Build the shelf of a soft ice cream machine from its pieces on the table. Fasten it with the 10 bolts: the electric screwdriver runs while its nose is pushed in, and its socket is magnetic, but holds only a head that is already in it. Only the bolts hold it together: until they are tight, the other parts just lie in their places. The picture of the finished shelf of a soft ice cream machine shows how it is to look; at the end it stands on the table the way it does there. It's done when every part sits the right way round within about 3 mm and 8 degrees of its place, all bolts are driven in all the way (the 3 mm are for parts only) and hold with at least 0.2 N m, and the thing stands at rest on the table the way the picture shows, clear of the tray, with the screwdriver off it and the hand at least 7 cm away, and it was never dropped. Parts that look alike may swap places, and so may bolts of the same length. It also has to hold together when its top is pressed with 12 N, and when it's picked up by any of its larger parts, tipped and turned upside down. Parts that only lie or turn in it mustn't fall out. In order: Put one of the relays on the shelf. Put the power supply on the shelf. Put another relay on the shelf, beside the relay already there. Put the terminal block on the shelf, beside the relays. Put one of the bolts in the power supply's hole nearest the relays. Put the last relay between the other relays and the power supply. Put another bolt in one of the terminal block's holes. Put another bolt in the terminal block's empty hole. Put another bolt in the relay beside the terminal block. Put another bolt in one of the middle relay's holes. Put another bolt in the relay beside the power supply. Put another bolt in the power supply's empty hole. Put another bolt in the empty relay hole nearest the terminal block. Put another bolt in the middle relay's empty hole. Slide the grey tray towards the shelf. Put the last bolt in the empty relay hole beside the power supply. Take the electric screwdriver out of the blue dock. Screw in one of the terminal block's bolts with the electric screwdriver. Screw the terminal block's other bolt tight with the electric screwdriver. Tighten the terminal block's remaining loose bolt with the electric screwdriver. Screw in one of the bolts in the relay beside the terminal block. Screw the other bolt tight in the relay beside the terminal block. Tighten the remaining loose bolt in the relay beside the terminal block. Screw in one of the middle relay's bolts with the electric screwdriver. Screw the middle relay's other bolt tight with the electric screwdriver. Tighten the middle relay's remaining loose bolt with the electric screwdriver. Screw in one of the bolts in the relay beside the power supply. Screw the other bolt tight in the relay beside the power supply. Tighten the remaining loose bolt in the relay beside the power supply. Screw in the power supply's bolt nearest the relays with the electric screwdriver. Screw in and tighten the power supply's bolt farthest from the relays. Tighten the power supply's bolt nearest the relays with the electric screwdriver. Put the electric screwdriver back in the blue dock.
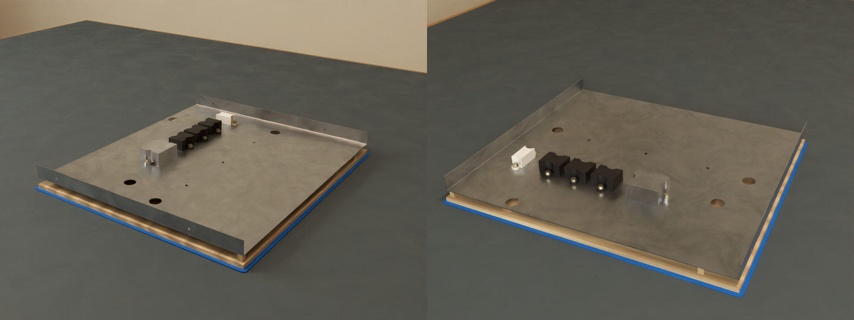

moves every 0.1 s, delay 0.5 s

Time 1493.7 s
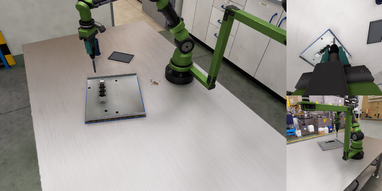C542 R441641488499600500533500594030e518569494

hold
hold
hold
hold
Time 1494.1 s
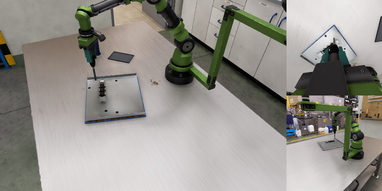C542 R442646480500600500533500594030e516570491

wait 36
R503500501
R508500502
R509502502
R506505501
R504505500
hold
